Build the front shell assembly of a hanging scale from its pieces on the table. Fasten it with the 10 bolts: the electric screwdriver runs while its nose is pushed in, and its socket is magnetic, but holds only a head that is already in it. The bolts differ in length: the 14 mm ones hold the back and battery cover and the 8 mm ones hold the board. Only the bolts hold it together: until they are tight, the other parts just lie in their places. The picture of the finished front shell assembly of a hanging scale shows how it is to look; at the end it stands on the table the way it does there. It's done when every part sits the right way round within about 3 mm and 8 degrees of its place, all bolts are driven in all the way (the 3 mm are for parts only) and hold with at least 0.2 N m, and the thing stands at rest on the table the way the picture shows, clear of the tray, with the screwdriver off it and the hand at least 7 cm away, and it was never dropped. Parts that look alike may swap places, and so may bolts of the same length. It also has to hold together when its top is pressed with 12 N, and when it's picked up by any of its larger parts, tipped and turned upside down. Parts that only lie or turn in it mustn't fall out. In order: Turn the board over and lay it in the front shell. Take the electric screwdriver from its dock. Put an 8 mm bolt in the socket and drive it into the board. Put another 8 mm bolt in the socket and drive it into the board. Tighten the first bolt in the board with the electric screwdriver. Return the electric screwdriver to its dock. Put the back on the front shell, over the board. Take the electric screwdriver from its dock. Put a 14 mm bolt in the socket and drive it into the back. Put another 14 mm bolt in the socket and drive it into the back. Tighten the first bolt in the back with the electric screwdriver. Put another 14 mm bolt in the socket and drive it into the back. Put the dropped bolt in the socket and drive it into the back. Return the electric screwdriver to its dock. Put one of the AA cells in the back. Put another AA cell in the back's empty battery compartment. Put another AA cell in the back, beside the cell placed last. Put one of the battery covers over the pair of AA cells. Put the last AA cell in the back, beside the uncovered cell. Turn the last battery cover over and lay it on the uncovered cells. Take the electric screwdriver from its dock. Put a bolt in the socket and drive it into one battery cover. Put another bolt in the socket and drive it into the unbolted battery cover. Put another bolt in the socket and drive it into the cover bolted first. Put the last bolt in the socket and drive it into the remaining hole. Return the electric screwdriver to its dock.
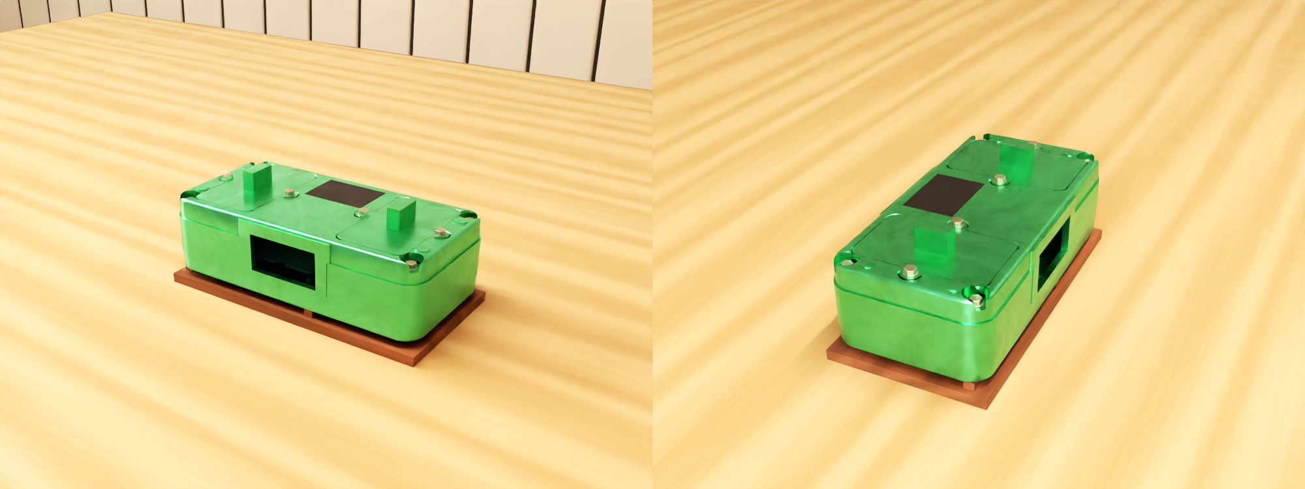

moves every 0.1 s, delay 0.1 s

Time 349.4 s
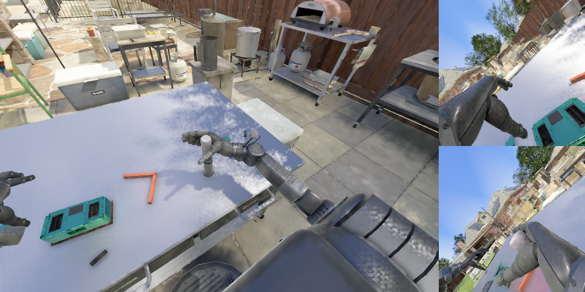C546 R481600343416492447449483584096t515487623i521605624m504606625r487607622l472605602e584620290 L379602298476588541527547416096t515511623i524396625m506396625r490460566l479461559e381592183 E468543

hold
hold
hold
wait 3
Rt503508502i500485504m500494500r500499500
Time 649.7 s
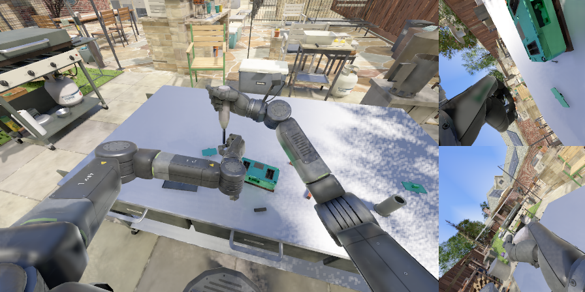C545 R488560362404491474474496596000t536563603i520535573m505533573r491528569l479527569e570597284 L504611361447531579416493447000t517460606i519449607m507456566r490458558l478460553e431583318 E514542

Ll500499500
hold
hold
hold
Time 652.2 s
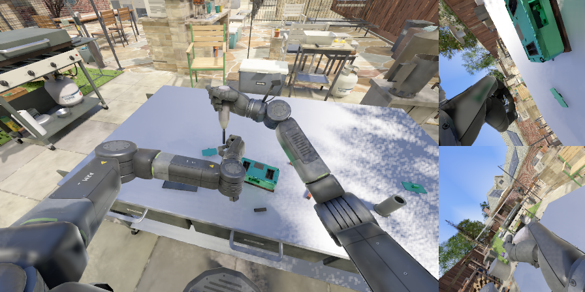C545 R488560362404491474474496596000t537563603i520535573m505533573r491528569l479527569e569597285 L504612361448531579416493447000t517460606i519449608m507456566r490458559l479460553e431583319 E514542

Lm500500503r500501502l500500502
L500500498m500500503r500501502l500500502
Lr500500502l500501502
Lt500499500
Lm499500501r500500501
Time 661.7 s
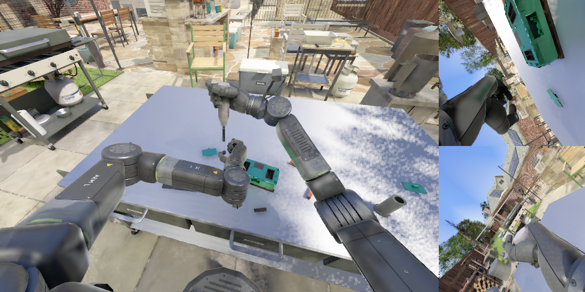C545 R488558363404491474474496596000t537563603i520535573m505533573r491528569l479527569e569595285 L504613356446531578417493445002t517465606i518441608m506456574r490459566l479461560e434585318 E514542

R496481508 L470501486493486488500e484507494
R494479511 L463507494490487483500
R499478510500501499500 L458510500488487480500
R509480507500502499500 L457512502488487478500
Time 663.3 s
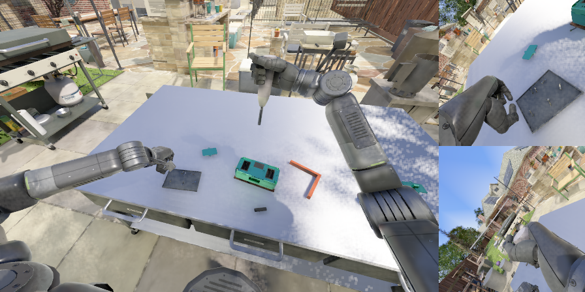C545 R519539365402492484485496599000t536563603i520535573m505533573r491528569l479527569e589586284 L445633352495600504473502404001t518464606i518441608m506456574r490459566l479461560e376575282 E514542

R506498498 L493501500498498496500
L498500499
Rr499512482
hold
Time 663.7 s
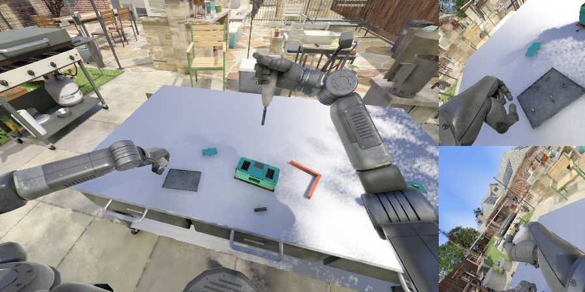C545 R521539365402492484485497599000t536563603i520535573m505533573r491528569l479527569e590586283 L442635352501600501476501403001t518464606i518441608m506456574r490459566l479461560e374572279 E514542

R501498498
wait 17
Rl499514477
hold
hold
hold
hold
hold
Rl499513477
hold
hold
hold
hold
hold
Rl498513477
Rr498512481
hold
hold
hold
hold
hold
hold
hold
hold
hold
hold
hold
hold
hold
Lt500501500i500499500
Rm500509483 L502499499500502500500
L503499498500505500500
L505500498500510500500
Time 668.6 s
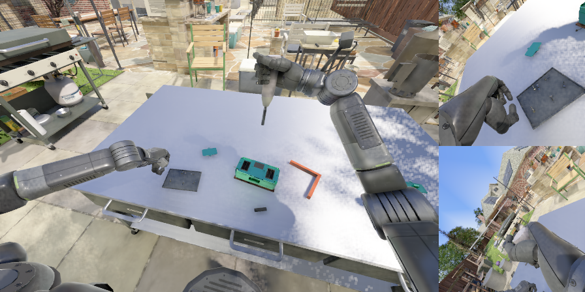C545 R521539365402492484485497599000t536563603i520535573m505533573r491528569l479527569e590586283 L442635352500600501475501403002t517465606i518441608m506456574r490459566l479461560e374572279 E514542

Rl499513477 L507501497500515500500
Rr499512482 L509502497500521500500
L511503496500526500500
L513504495500531499500
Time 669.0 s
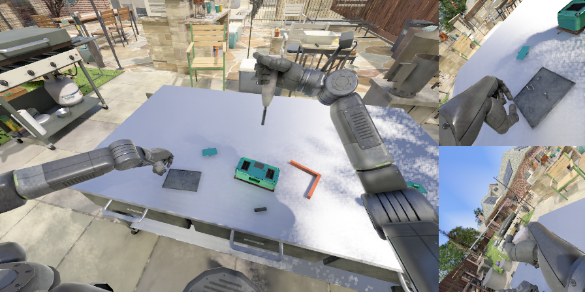C545 R521539365402492484485497599000t536563603i520535573m506533573r491528569l479527569e590586283 L445636351500600500456500410002t517465606i518441608m506456574r490459566l479461560e374571279 E514542

L514504495501533499500
L515504495501534500500
L515504494501535500500
L515504494500535500500e512509516
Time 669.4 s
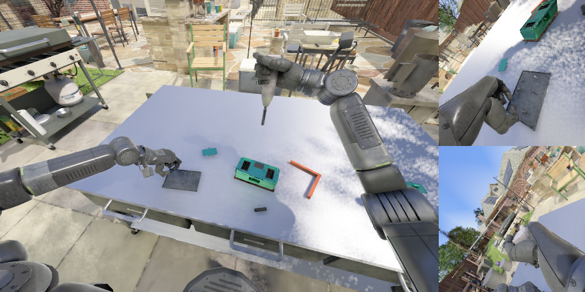C545 R521539365402492485485497599000t537563603i520535573m506533573r491528569l479527569e590586283 L449638349501600500426501433002t517465606i518440608m506456574r490459566l479461560e375572282 E514542

L514504495500535500500
L515504495500534500500
L515505495500534500500
L514504495500532500500
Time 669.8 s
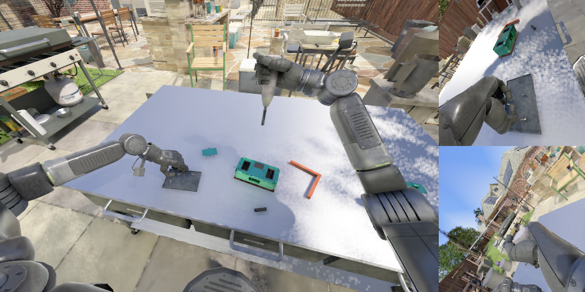C545 R521540365402492485485497599000t537563603i520535573m506533573r491528569l479527569e590586283 L455640346500600499402500481002t517465606i518440608m506456574r490459566l479461560e381577288 E514542

L512503495500529500500
L510502495500523500500
L508502496500518500500
L506503497500512500500
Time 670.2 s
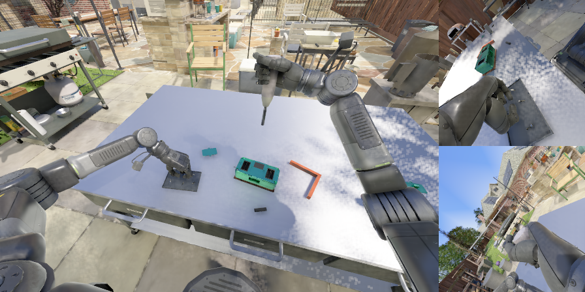C545 R521540365402492485485497599000t537563603i520535573m506533573r491528569l479527569e590586283 L460642345500600499401501517002t517465606i518440608m506456574r490459566l479461560e388582295 E514542

L504503498500506500500
L502502498
hold
hold
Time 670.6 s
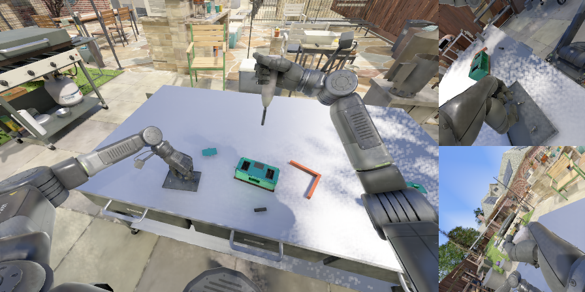C545 R521540364402492485485497599000t537563603i520535573m506533573r491528569l479527569e590586282 L461644344500600498405501531002t517465606i518440608m506456574r490459566l479461560e391584297 E514542

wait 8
L500499498
L499502496501499500500
L498506493501498500500
Ri502509479m499509482 L498510491500497501500
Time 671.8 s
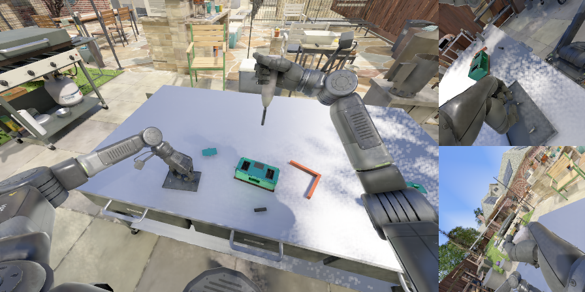C545 R521540364402492484485497599000t537563603i520535573m506533573r491528569l479527569e590586283 L461644343500600499405501531002t517465606i518440608m506456574r490459566l479461560e391584296 E514542

L498510492500497501500
Rr498512481 L499509494500498500500
L500507497
L500504499
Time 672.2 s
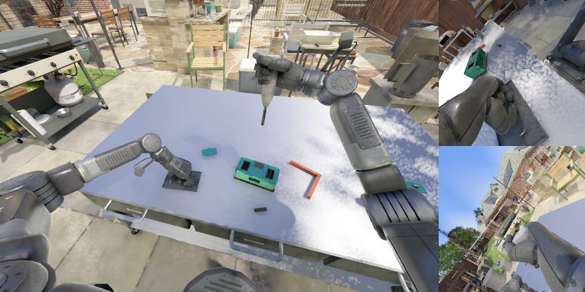C545 R521540364402492484485497599000t537563603i520535573m505533573r491528569l479527569e590586283 L460649341500600499404500527002t517465606i518440608m506456574r490459566l479461560e389585294 E514542

hold
hold
Li500500501
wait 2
Lt500498500i500502501
Lt500495500i500504501
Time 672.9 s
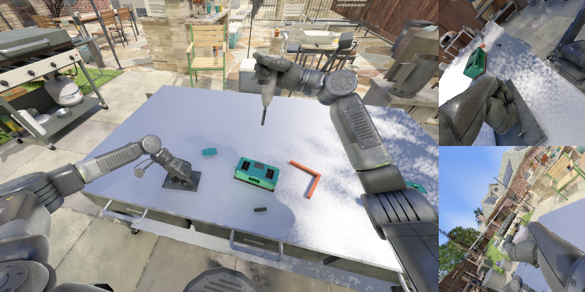C545 R521540365402492484485497599000t537563603i520535573m505533573r491528569l479527569e590586283 L460650341501600499404501527002t517465606i519441607m506456574r490459566l479461560e389585294 E514542

Lt500496500
Rm500509483 Li500505500
Lt500499500i500505500
Lt500497500
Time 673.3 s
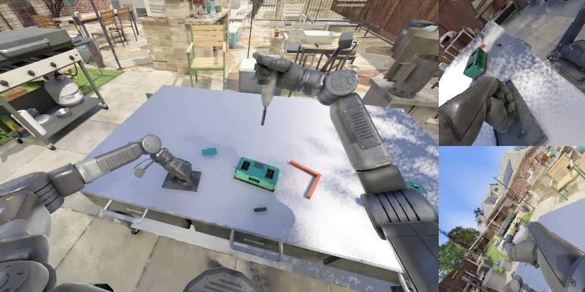C545 R521540365402492484485497599000t537563603i520535573m505533573r491528569l479527569e590586283 L460649341501600499404501527000t518461606i519446607m506456574r490459566l479461560e389585294 E514542

Rl498513478 Lt500497500
Ri501509479 Lt500499499i500501499m500500499
Lt500499498i500502498m500500497r500500498l500500498
L500499499r500500497
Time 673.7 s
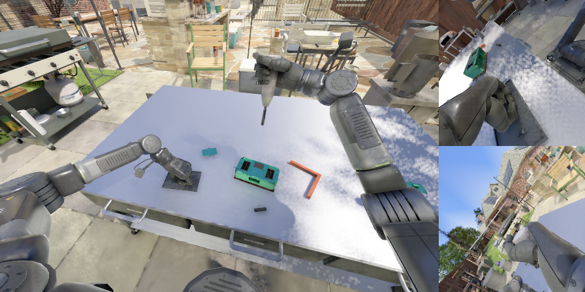C545 R521540365402492484485497599000t536563603i520535573m505533573r491528569l479527569e590586283 L460649341501600499404501527000t517460606i519447608m506456574r490459566l479461560e389585294 E514542

L500497499t500498499i500503499m500500497l500500497
L500495499m500500497r500500497
Rr499512482 L501493498m500500497l501499498
L501494498m500500497r500499498l500499498
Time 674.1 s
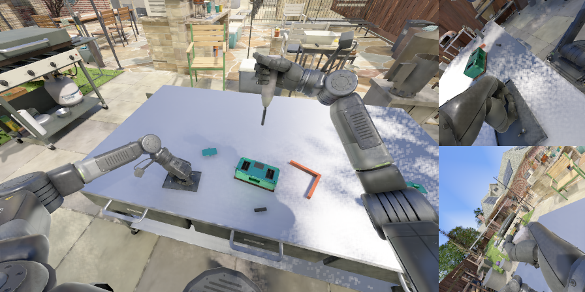C545 R521540365402492484485497599000t536563603i520535573m505533573r491528569l479527569e590586283 L460649341500600499404501527000t517461606i519448608m507456570r490459562l479461556e389585294 E514542

Rl499513477
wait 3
Lr500500499
L501498499
L501493499t500499500m500500501
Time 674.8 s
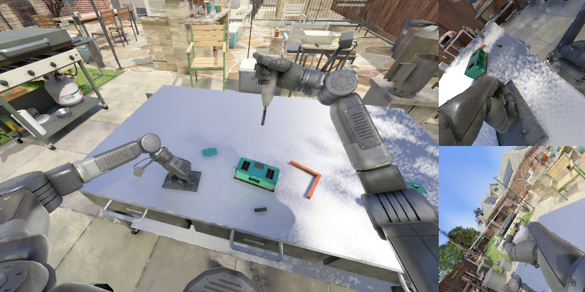C545 R521540365402492484485497599000t536563603i520535573m505533573r491528569l479527569e590586283 L460648341500600499404500527000t517461606i519448608m507456567r490458560l478460555e389585294 E514542

L501488499i500502499r500500501e498493502
L501484499i500501499m500500502r500501502l501500501
L500486499l501500502
L501490499m500500502r500500502
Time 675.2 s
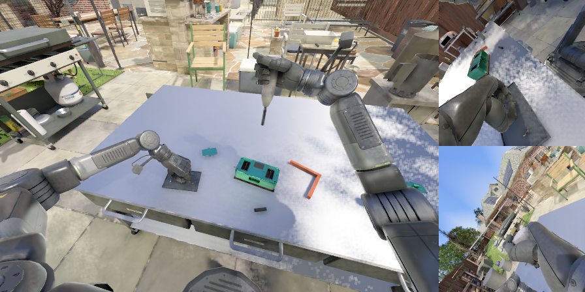C545 R521540364402492484485497599000t536563603i520535573m505533573r491528569l479527569e590586283 L461643341500600499404500527000t517461606i519448608m507456569r490459561l479460555e388582294 E514542

Ll500501501
Lm500500502l500501501
Lr500500501
L500499499t501500500
hold
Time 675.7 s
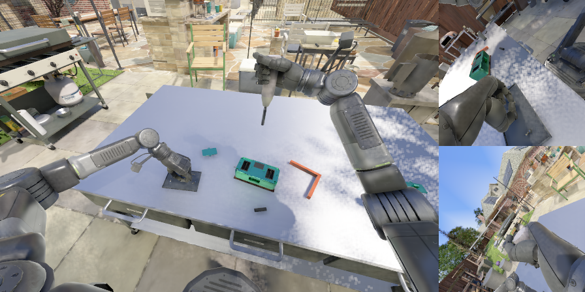C545 R521539364402492484485497599000t536563603i520535573m505533573r491528569l479527569e590586283 L461642341500600499404500527000t517460606i519447608m507457571r490459563l479461557e388582294 E514542

hold
Lt499500500i500501500l500500501
Lt499500500m499500501
hold
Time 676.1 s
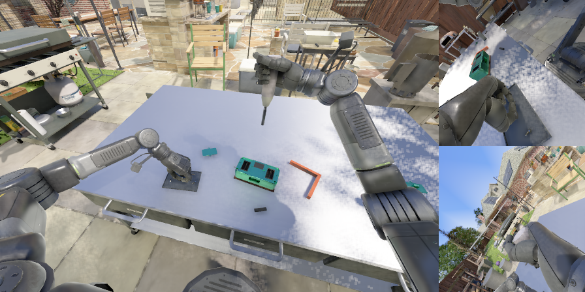C545 R521539364402492484485497599000t536563603i520535573m505533573r491528569l479527569e590586283 L460642341500600499404501527000t518461606i519448608m507457571r490459563l479461557e388582294 E514542

hold
R500498499 L501497499r500501501
R497498499 L501491499
R492498500 L502485499501499501500
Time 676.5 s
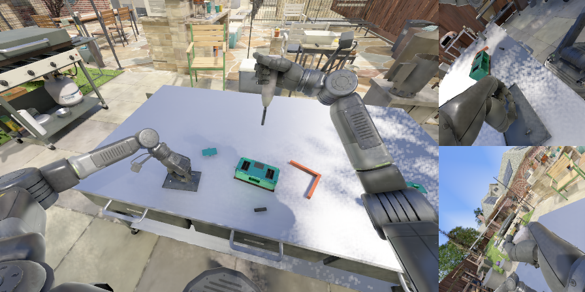C545 R521539365402492485485497599000t536563603i520535573m505533573r491528569l479527569e590586283 L460642341500600499404500527000t517461606i519448608m506457572r491459564l479461558e388582294 E514542

R486498501m500509482 L505479500504497501500
R479498503 L510478502509495502500
R471498504 L517481504514491504500
R466498505 L523485505519489506500
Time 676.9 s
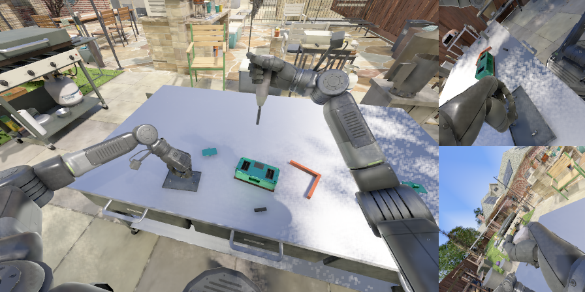C545 R517540365402492484485497599000t536563603i520535573m506533573r491528569l479527569e587585284 L462636341499600502403499525000t517461606i519448608m506457572r491460564l479461558e386579294 E514542

R463499505e481494510 L527485505522487506500
R463499505500501499500 L529484506523487506500
R463498505 L530486506523487506500
R463498506 L530486507523486506500
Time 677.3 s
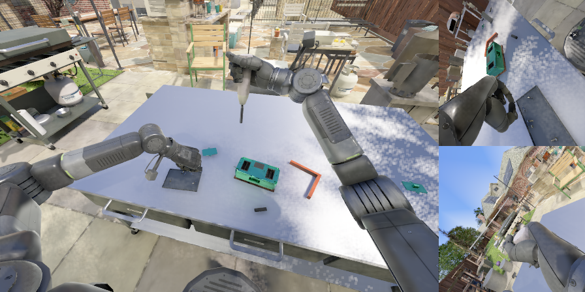C545 R501540369402492484485497599000t536564603i520535573m506533573r491528569l479527569e579584288 L472630345488594531401485505000t517461606i519448608m506457572r491460564l479461558e387578296 E514542

R464501505 L529486507523486506500
R469506501 L527486508523486506500
R480513495 L527486509524486506500
R491519490 L528486509524486507500
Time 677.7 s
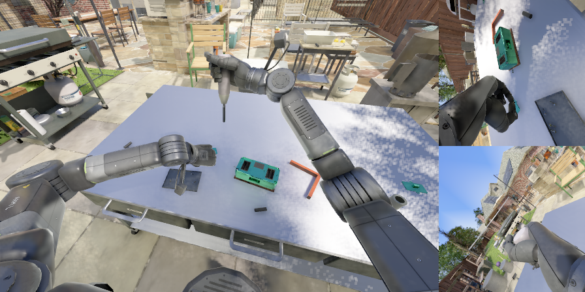C545 R487541371401493485485497599000t536564603i520535573m506533573r491528569l479527569e569582292 L483624350473579555404480480000t517461606i519448608m506457572r491460564l479461558e398584302 E514542

R502522486e509518490 L528486509523486507500
R507523484r498512481 L527486509523486507500
R509523484 L526487510523487507500
R508520487 L523489509521488506500
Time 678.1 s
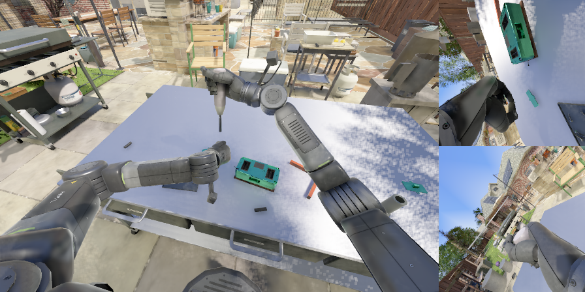C545 R485550367401492485485497599000t536564603i520535573m506533573r491528569l479527569e571589288 L493618355455556569412483456000t517461606i519448608m506457572r491460564l479461558e416593309 E514542

R505517490 L520491507517489505500e540505508
R503513493 L516493504513492504500
R501509496 L511494503509495503500
R501506498 L506497501506497502500
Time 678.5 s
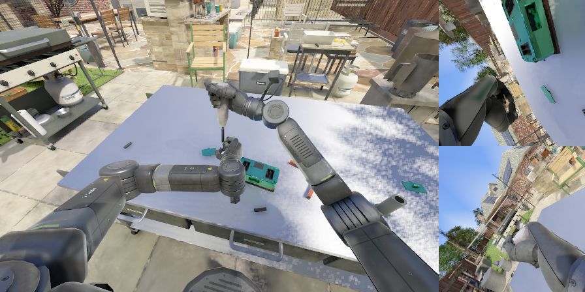C545 R487558363401492485485497599000t536564603i519535573m506533573r491528569l479527569e573596284 L501614359441535573420490440000t517461606i519448608m506457572r491460564l479461558e432596312 E514542

hold
L501498499
Rm499509483
hold
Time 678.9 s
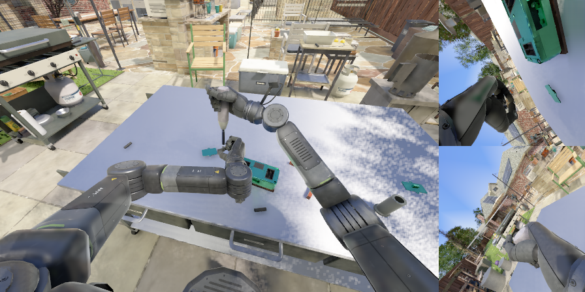C545 R487560363401492485485497599000t536564603i519535573m506533573r491528569l479527569e573597283 L502613359439530573422492438000t517461606i519448608m506457572r491460564l479461558e435596313 E514542

hold
hold
hold
Rr499512482
Rm500509483
hold
hold
hold
hold
hold
hold
hold
hold
hold
hold
Ri502509479
hold
Rr498512482
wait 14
R500498498500499499500 L500499499500502500500
R500498497500496500500 L500498499500504500500
R500498497501495500500i501509479r499512482 L500498498500505500500
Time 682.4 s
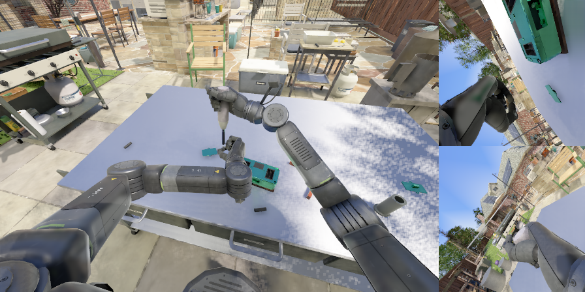C545 R487560363401493485485497599000t536563603i520535573m505533573r491528569l479527569e573597283 L502613359439530573422492438000t517461606i519448608m506457572r491460564l479461558e435596313 E514542

R500498497501495500500 L501498498500505499500
R501497497
R501497497500498499500 L500500499
R501498498500499499500
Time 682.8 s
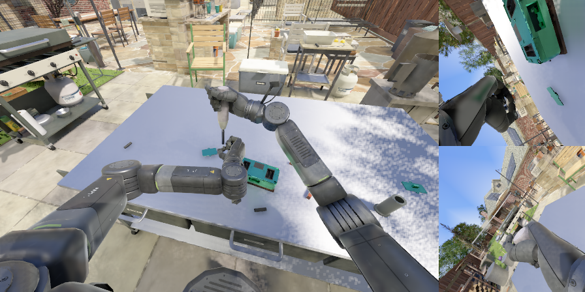C545 R487560362403491479479496598000t536564603i519535573m505533573r491528569l479527569e571597284 L503613359444531577418493443000t517461606i519448608m506457572r491460564l479461558e432596312 E514542

L500498499
hold
hold
hold
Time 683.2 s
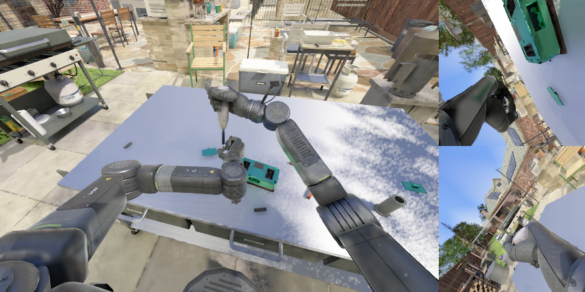C545 R487560362403491478478497598000t536564603i519535573m505533573r491528569l479527569e571597284 L503613359444531577418493444000t517461606i519448608m506457572r491460564l479461558e432596312 E514542

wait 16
Rr498512482
hold
hold
hold
hold
hold
hold
hold
hold
hold
hold
hold
hold
L500498500t501497499i501503499m500500499r499499499l500500499
L500497502500498501500i501503498m500500497r500500497l500500498
L500496503500497501500t500496498r500500497
L501496502500497500500t500496498i500503498m500500497r500500497l501499498
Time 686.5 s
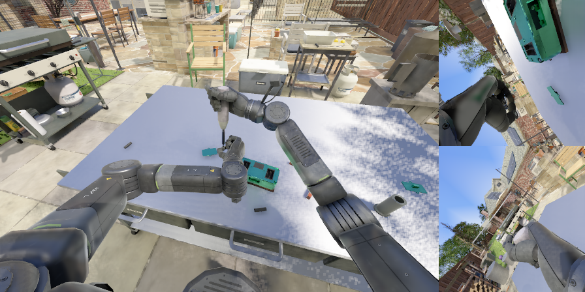C545 R487560362403491478478497598000t536564603i519535573m505533573r491528569l479527569e571597284 L503612360444531577418493443000t518461606i520448608m506457571r490459563l479461557e432596313 E514542

L501496501501498500500m500500497r500499497l501499498
Ll500499498
Ri502509479r499512482 Lm500499498l500499498
Lr499499499
L500498499
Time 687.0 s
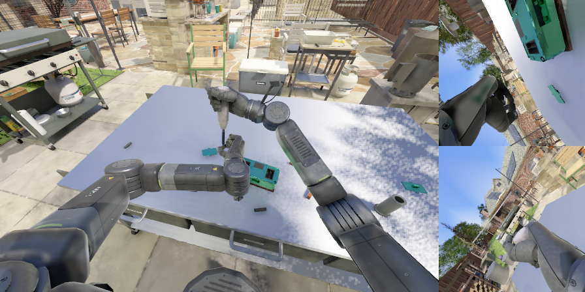C545 R487560362403491478478497598000t536563603i520535573m505533573r491528569l479527569e571597284 L503611361441530575420493440000t517461606i519448608m506456566r490458559l479459553e434595313 E514542

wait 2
L500498499
L500498498
L501498498
hold
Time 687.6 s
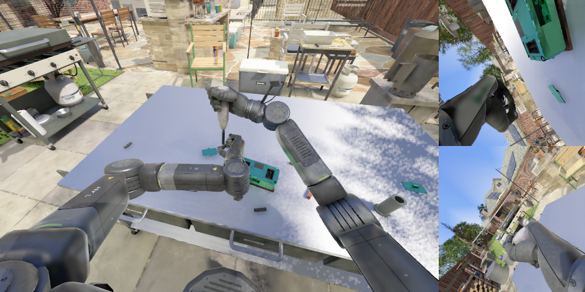C545 R487560362403491478478497598000t536563603i520535573m505533573r491528569l479527569e571597284 L503611361441530575420493440000t517460606i519448608m506456566r490458559l479459553e434595313 E514542

L501498500
hold
L500499500
hold
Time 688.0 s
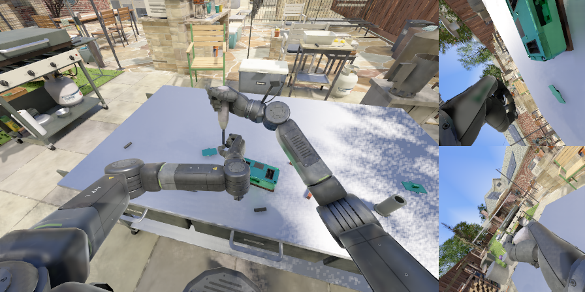C545 R487560362403492478478496598000t536563603i520535573m505533573r491528569l479527569e571597284 L503611361441530575420493440000t518461606i519448608m506456566r490458559l479459553e434595313 E514542

L500498499
hold
R500498498
hold
Ri501509479 L500498499
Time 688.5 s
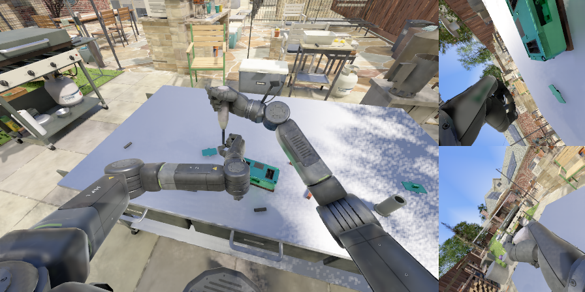C545 R487560362403492478478496597000t536563603i520535573m505533573r491528569l479527569e571597284 L503611361441530575420493440000t518461606i519448608m506456566r490458559l479459553e434595313 E514542

hold
hold
hold
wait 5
L500499498
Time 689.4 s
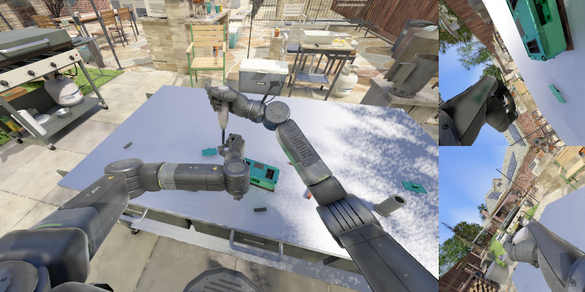C545 R487560362403492478478496597000t536564603i519535573m505533573r491528569l479527569e571597284 L503611361441530575420493440000t518460606i519448608m506456566r490458559l479459553e434595313 E514542

L500500498
Rr498512482
L501500498
hold
hold
